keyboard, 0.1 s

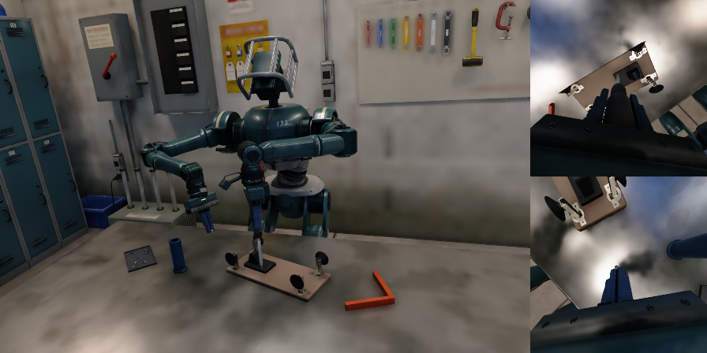R -251 588 1217, 22 94 -25, -77 0 -64, 2. L -73 489 1042, -1 100 0, -17 0 99, 36. Base. Camera 677, -3 32 95, 100 10 0

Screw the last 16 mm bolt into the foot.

R> x2 L> s1 x36
